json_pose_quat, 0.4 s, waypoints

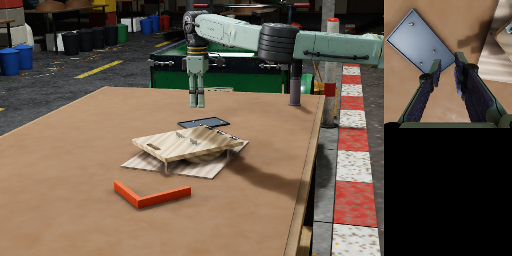R 820 -67 95, 0 0 -100, -4 100 0, 22. Base. Camera 386 1511 483, 27 -92 -28, -96 -27 -2
{"arm": {"position": [0.820, -0.067, 0.095], "rotation": [0.001, 0.022, -1.000, -0.001], "gripper": 0.022}, "base": [0.000, 0.000, 0.000]}

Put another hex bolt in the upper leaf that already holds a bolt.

{"arm": {"position": [0.828, -0.106, 0.054], "rotation": [0.001, -0.094, -0.996, -0.001]}}
